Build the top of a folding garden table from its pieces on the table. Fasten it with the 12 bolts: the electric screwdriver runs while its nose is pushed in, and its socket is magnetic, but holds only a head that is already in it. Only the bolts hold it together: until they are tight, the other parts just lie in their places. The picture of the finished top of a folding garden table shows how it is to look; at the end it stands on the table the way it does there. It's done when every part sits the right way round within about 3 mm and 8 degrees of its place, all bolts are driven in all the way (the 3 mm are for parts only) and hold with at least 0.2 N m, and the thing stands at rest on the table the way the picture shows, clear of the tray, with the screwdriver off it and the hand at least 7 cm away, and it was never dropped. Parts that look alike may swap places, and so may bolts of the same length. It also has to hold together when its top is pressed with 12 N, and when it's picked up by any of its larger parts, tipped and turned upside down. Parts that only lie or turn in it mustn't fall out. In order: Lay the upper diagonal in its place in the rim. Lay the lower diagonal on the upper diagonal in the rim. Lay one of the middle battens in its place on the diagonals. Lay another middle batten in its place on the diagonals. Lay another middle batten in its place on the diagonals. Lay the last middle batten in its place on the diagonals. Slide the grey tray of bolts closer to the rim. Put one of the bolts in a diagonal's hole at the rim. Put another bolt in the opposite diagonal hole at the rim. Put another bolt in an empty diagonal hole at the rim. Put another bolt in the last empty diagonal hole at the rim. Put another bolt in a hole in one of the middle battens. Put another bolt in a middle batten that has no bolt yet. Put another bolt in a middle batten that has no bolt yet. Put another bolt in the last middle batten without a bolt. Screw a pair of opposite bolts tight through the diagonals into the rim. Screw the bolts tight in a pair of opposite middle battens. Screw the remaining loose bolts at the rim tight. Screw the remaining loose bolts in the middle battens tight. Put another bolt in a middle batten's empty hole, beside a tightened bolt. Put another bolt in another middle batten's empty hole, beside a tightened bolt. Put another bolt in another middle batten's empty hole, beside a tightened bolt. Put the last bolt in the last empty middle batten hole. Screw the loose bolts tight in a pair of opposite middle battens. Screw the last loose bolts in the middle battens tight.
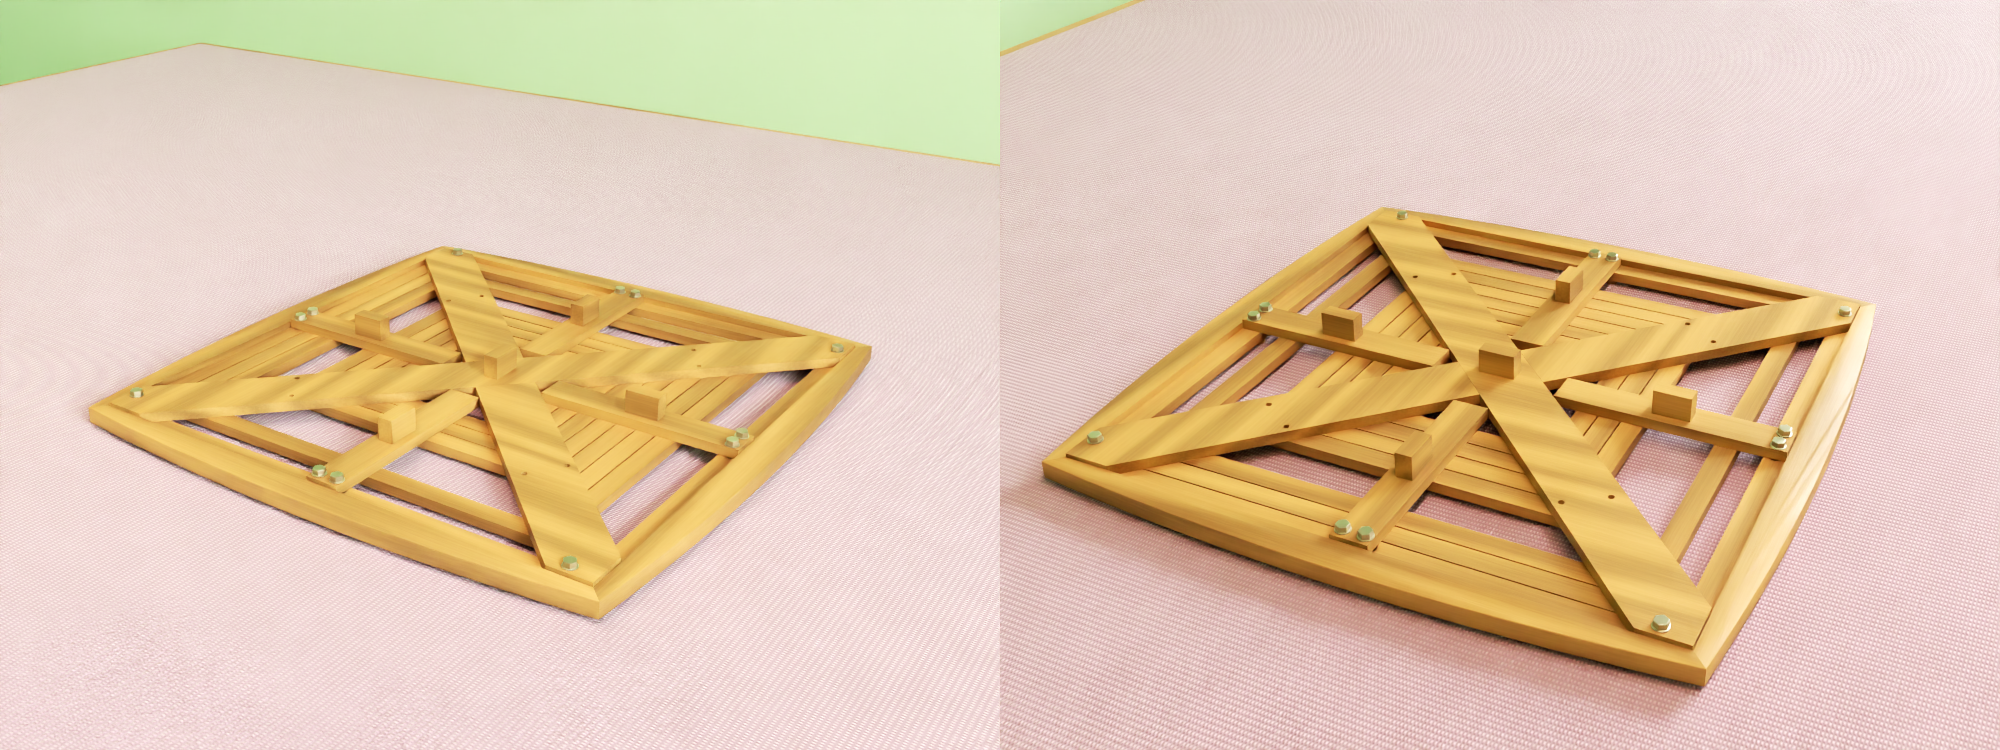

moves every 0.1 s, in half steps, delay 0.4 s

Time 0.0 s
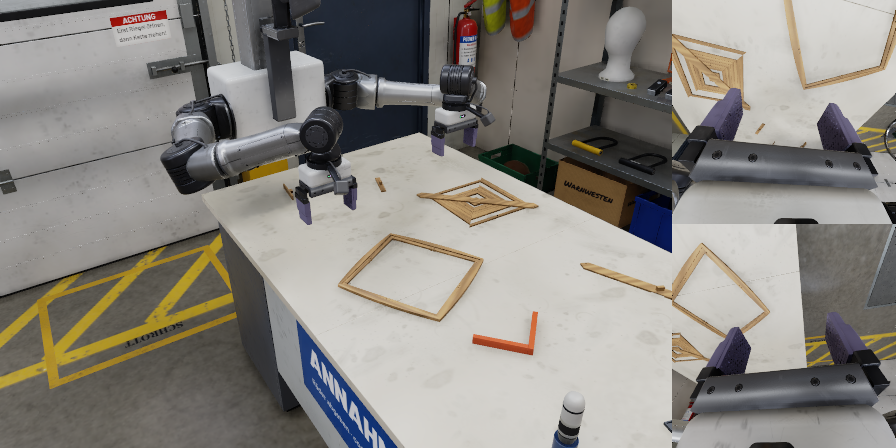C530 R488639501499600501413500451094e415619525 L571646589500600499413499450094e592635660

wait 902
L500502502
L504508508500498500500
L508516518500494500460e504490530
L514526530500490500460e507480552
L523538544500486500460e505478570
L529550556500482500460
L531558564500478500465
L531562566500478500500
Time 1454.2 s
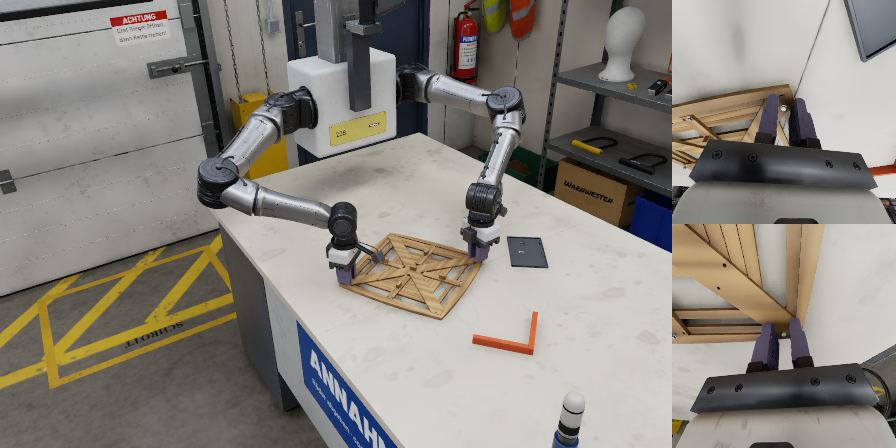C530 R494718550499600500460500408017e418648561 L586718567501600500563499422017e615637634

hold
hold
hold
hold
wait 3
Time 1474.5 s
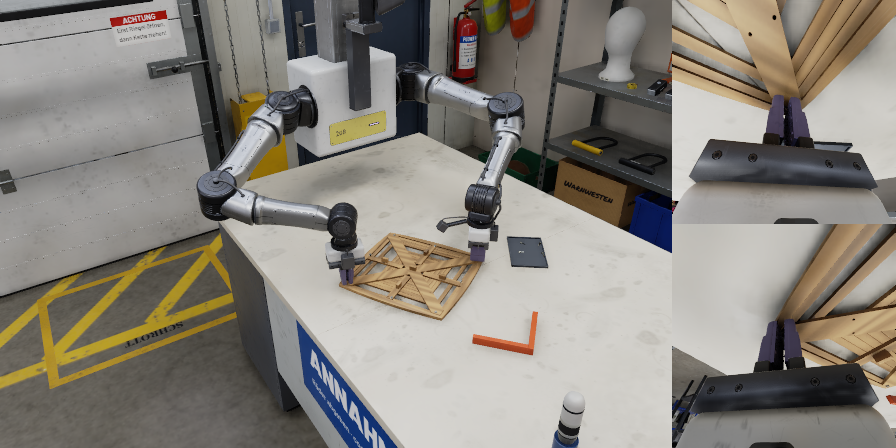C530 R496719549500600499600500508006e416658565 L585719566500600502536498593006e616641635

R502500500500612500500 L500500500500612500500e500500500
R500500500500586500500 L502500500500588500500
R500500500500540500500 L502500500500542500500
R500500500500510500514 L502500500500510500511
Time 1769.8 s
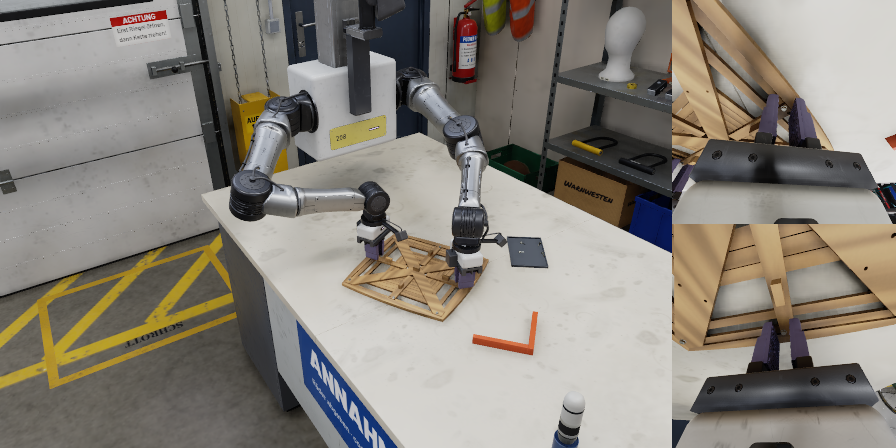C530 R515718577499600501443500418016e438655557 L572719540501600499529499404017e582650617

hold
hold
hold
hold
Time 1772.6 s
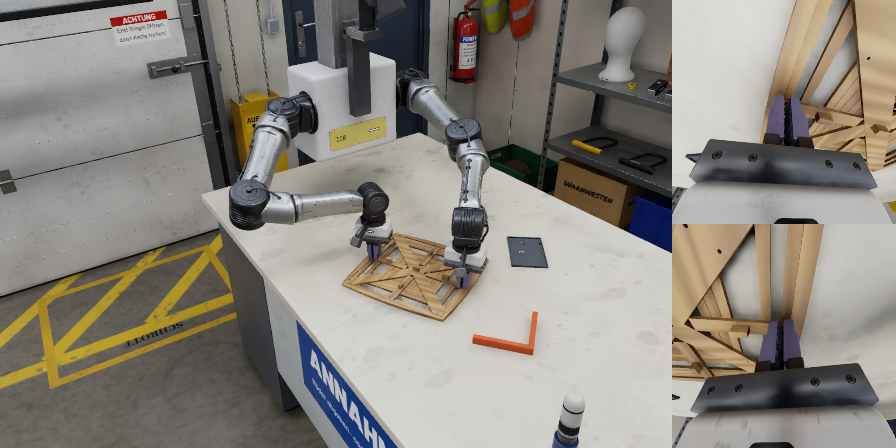C530 R516719578501600501409500542005e436663559 L571719538498600500418499557006e583652618

R504532504500608500500 L504500500500612500500e500498500
R504532502500584500500 L504500500498614500500
R502532502500542500500e500518508 L502500500498612500500
R502528500 L502500500500586500500
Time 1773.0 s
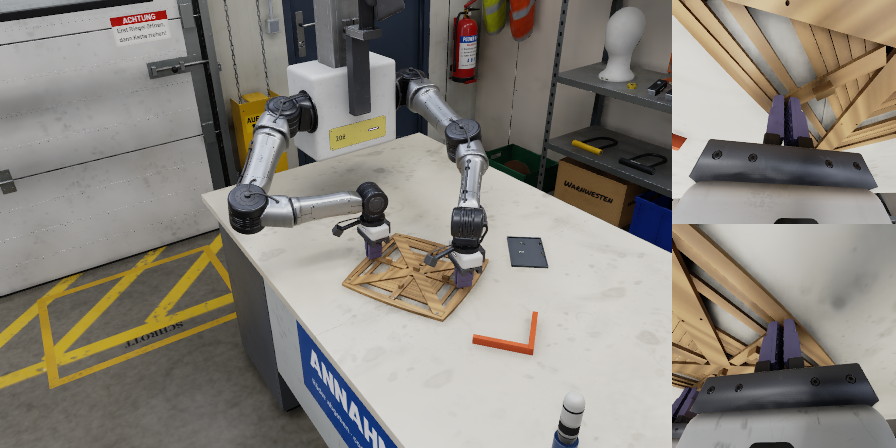C530 R516719578501600501468500595005e435667560 L570719538499600501490499599005e583653618

R502520500 L500500500500542500500
R502512500 L500500500500512500515
R504504500 L500498500500502500512
R504500500500500500514
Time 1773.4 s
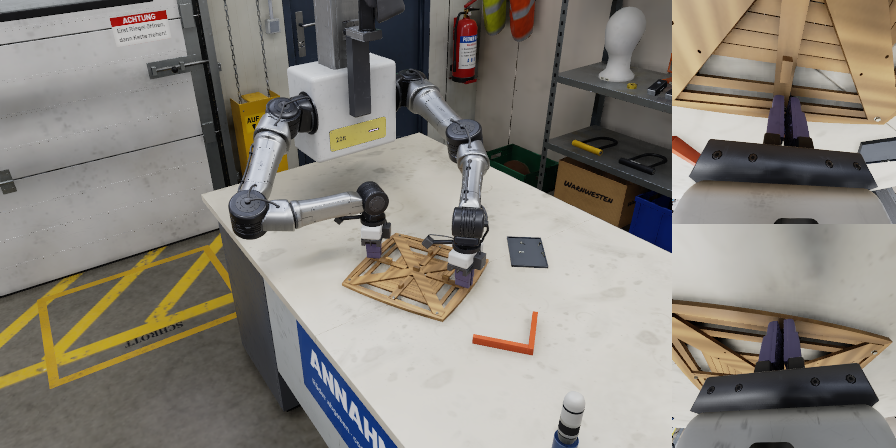C530 R516719577501600500523500597005e435671562 L570719539500600502568499573005e584653618

R504500500500500500512
hold
R502500498
hold
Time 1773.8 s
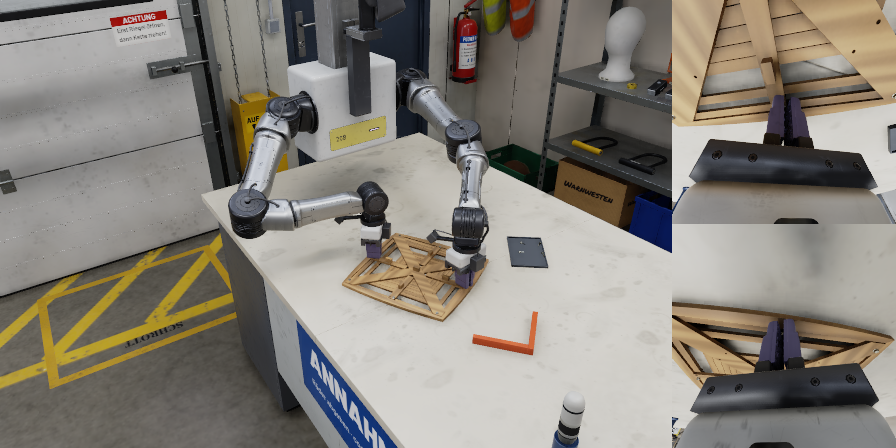C530 R516719577501600500525500597005e435671562 L570719539500600502581499559005e583653618

hold
L500502500500474500500
L500502500500428500500
R500500500 L500500500500398500500
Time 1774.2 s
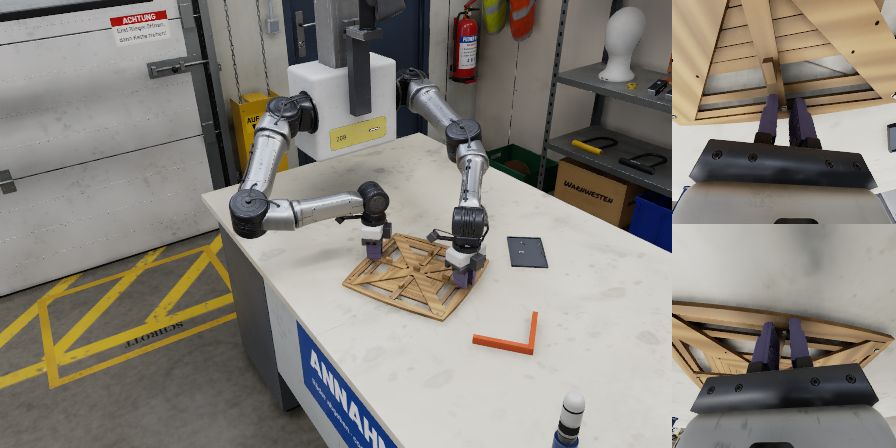C530 R517718577501600500524500597017e435671561 L570719539500600502581499559017e583653618

R500498500 L500500500500388500500e502494500
L500502502500388500500
R500498500 L500500500500388500500
L500500500500388500500e496496498
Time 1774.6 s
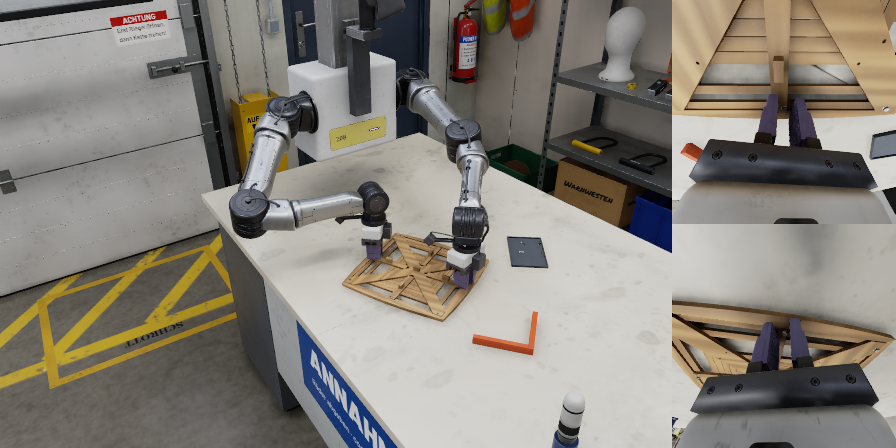C530 R517718577501600500525500597017e435671561 L570719539500600502563499578017e583653618

L500502500500388500500
L500502500500388500500
L500502500500388500500
L500500500500388500500e498494498
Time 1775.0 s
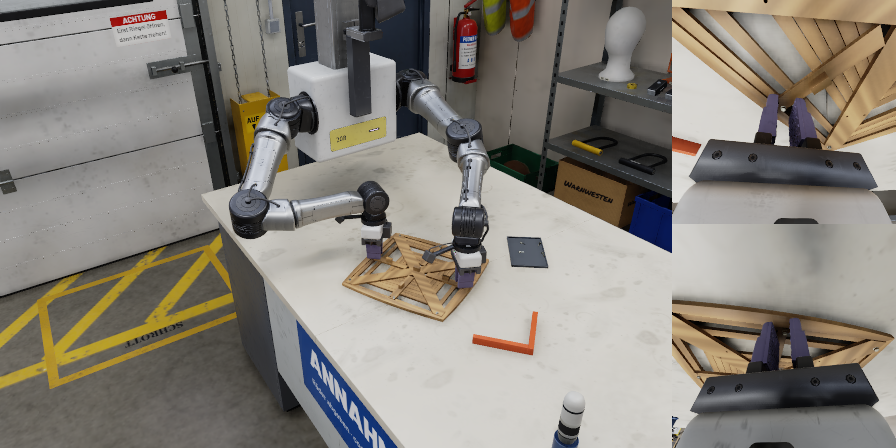C530 R517718577501600500525500597017e435671561 L571719538499600501483499599017e584653618

L500500500500388500500
L500498500500388500500
L500500502500388502500
L500502502500388502500e498494498
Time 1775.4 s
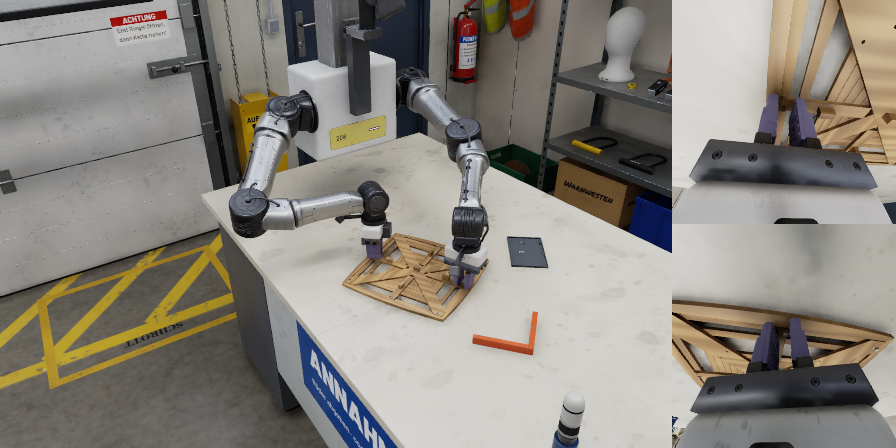C530 R517718577501600500525500597017e435670561 L571719538499600499415499552017e583652618

L500502500500388500500
L500500498500388500500
L500502500500388500500
L500500500500388500500e500494498
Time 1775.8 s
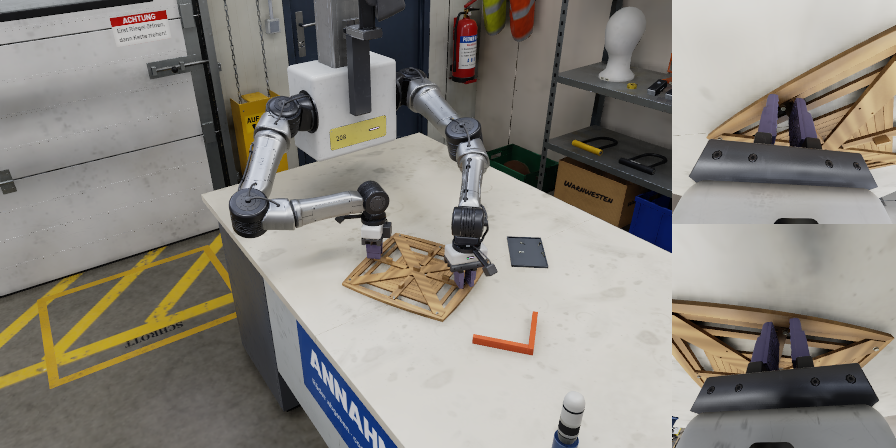C530 R517718577501600500525500597017e435670561 L572719539499600499405499470017e583652618

L500500500500388500500
L500498500500388500500
L502498500500388500500
L502500500500414500500e498494498
